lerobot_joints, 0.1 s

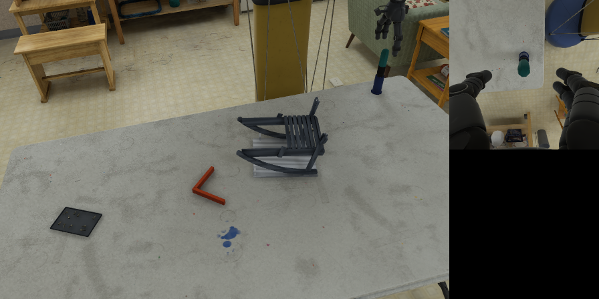R joints 100 -5 -110 108 -68 3 30, 531 230 244, 0 0 -100, -99 16 0, 127, tips 0 -76 177, 15 73 178, -15 73 178. Torso joints 837. Base. Camera 1867 -726 1038, -74 12 -66, 22 97 -7
{"j1.pos": 99.8, "j2.pos": -4.7, "j3.pos": -109.8, "j4.pos": 107.6, "j5.pos": -67.9, "j6.pos": 3.5, "j7.pos": 30.1, "grip.pos": 83, "thumb_x.pos": 0.0, "thumb_y.pos": -76.3, "thumb_z.pos": 176.6, "index_x.pos": 15.2, "index_y.pos": 73.0, "index_z.pos": 178.1, "middle_x.pos": -15.2, "middle_y.pos": 72.6, "middle_z.pos": 178.1, "t1.pos": 837.3, "forward.pos": 0.0, "left.pos": 0.0, "turn_left.pos": 0.0}

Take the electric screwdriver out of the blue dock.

{"j1.pos": 98.4, "j2.pos": -5.3, "j3.pos": -112.4, "j4.pos": 106.6, "j5.pos": -65.9, "j6.pos": 1.9, "j7.pos": 23.9, "grip.pos": 73, "thumb_x.pos": 0.0, "thumb_y.pos": -70.2, "thumb_z.pos": 176.6, "index_x.pos": 15.2, "index_y.pos": 61.0, "index_z.pos": 178.1, "middle_x.pos": -15.2, "middle_y.pos": 60.6, "middle_z.pos": 178.1, "t1.pos": 840.0, "forward.pos": 0.0, "left.pos": 0.0, "turn_left.pos": 0.0}
